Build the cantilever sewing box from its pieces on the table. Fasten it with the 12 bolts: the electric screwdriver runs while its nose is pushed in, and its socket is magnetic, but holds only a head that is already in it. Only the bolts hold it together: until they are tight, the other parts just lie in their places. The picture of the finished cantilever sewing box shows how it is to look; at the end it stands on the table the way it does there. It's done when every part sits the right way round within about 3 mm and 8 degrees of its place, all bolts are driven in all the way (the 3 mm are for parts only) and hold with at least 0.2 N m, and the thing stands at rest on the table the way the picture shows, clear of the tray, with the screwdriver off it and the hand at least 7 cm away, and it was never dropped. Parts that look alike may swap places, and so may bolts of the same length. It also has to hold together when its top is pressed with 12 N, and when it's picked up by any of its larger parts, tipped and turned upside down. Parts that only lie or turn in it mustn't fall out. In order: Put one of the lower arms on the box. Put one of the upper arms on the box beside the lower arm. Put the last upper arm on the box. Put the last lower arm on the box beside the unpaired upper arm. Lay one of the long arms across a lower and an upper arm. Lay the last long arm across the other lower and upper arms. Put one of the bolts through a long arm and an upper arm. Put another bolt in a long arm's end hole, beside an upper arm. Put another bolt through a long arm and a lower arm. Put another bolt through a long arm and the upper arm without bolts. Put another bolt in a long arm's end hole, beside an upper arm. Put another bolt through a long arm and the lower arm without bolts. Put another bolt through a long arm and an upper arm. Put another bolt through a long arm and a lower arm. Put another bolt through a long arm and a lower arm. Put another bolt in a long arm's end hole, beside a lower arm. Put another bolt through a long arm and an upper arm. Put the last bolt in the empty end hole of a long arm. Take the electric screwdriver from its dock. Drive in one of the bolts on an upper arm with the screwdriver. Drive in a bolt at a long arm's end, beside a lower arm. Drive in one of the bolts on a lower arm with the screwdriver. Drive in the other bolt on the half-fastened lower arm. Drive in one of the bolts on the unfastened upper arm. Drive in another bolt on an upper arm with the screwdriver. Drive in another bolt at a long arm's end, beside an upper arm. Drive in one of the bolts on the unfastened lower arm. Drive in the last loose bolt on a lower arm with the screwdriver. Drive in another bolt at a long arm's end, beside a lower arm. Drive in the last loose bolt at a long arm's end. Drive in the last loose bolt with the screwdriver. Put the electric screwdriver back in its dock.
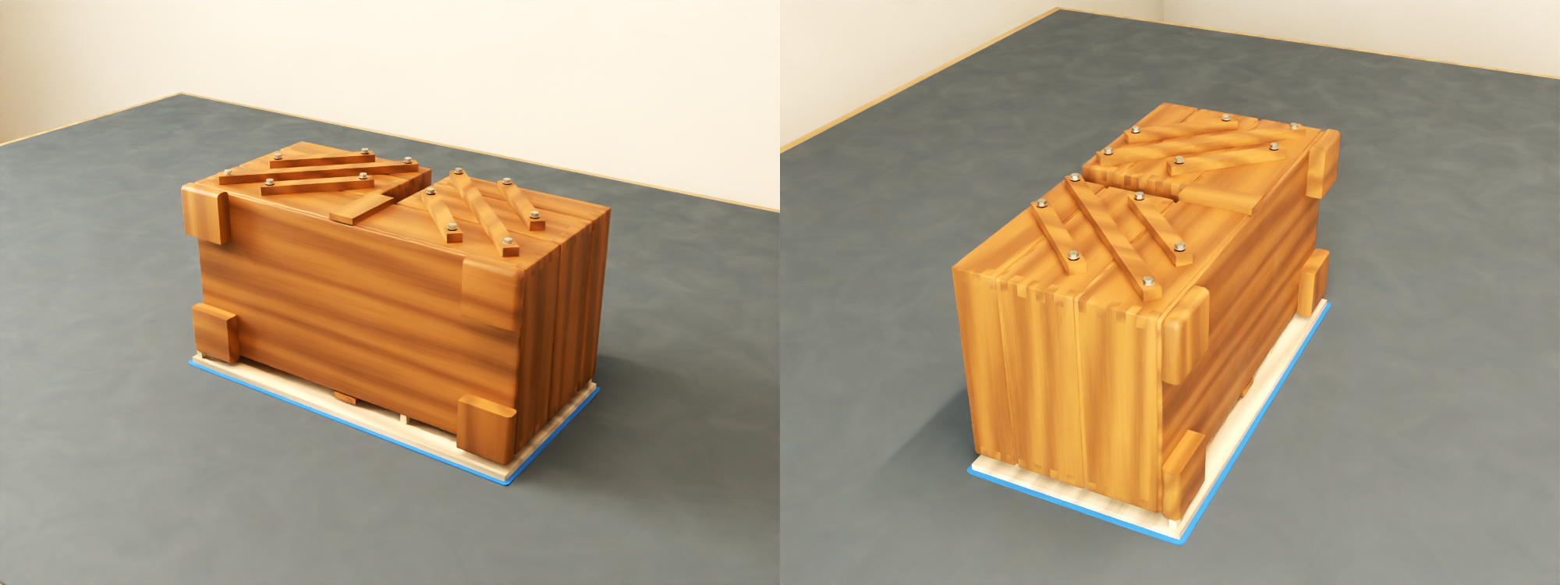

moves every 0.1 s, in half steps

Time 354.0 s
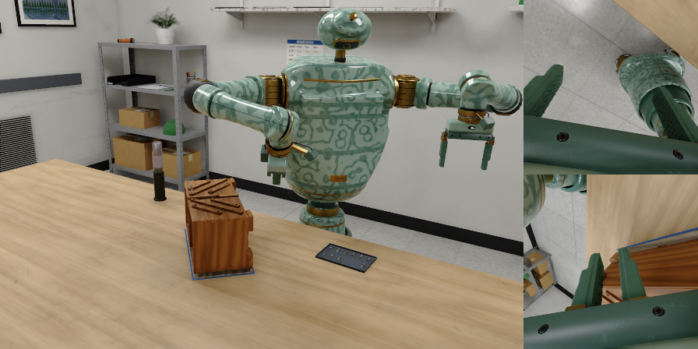C518 R512605538502582557496557418018e456550554 L639595544500600501402500518100e687556595

R592556495497464452500
R588566494495466452500
R584570493495466452500
R582572493495466453500
R581572495495466453500
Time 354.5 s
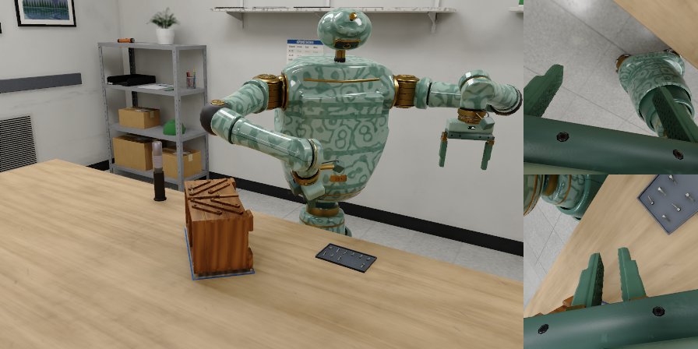C518 R535622536517579558545546424018e468564547 L639595544500600501402500518100e687556595

R581572497493466453505
R581574499493466453500
R581576499493466453500
R581574497495468453500
R577570496494468455500
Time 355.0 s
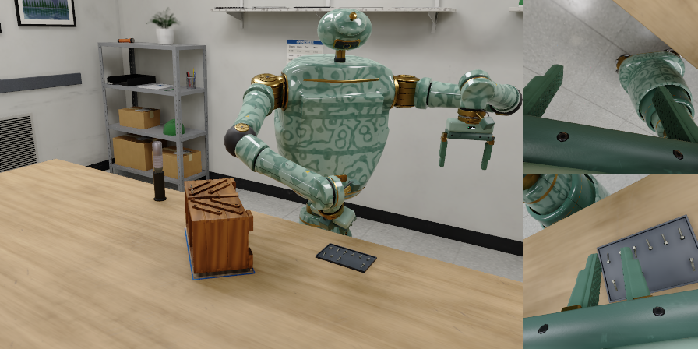C518 R556642535530572563580517442023e485579545 L639595544500600501402500518100e687556595

R566566497493472461500
R552558498495478470503
R529546499496488483500
R510536500498496493496
R500520500
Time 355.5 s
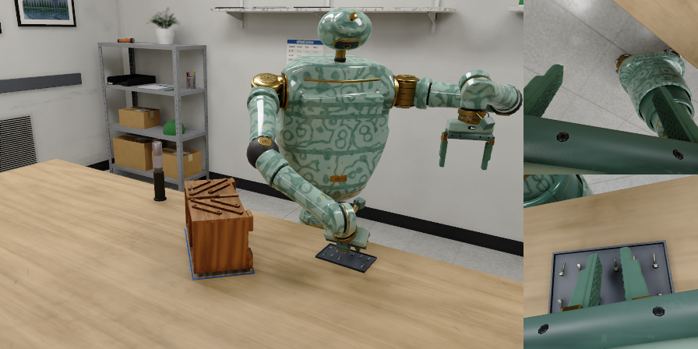C518 R565654535534567566589500454022e500588546 L639595544500600501402500518100e687556595

R498508500
hold
hold
hold
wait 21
R500498502500500500489
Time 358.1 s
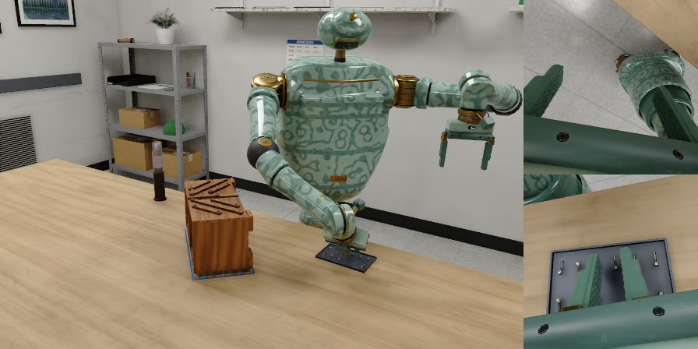C518 R565655534535568565589499454021e500588546 L639595544500600501402499518100e687556595

R500506500500504500500
R502516499500510500500
R502518499500510500500
R502516500
R502510500
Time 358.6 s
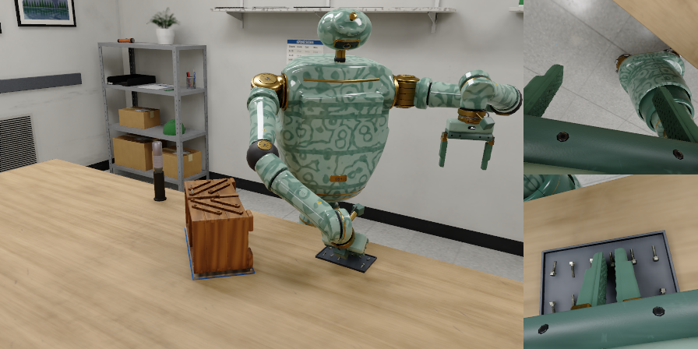C518 R566658534538567563586499449011e500591547 L639595544500600501402499518100e687556595

hold
hold
R500502502498500500489
hold
hold
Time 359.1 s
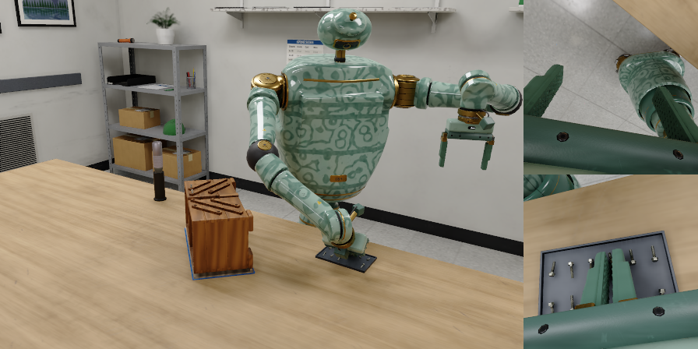C518 R566658534538567563586499449006e500591547 L639595544500600501402499518100e687556595

hold
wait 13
R498492501
R498474501500500502500
R483452502502508511500
R460436505504520526500
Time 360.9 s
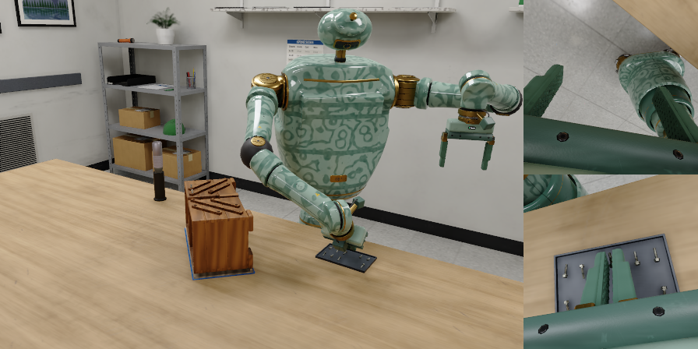C518 R563651534537570561583504445006e496588546 L639595544500600501402499518100e687556595

R439428506505528538500
R432426510506532545500
R430426510505534547500
R430424510507536547500
R427422511507536547500e447448508
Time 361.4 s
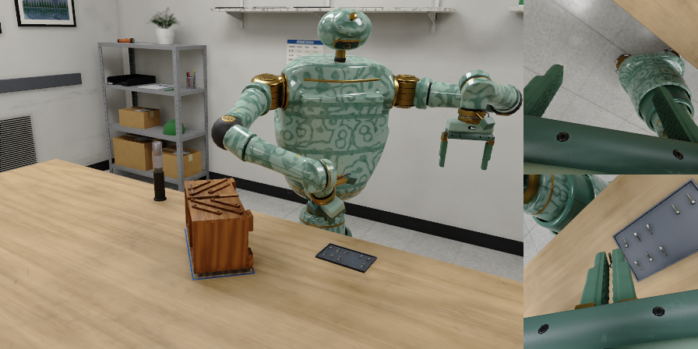C518 R545632537525580555554536424006e476574546 L639595544500600501402499518100e687556595

R427420511507534547500
R427420511507534547500
R427420511507534549500
R427422513505534548500
R429426514505536548500
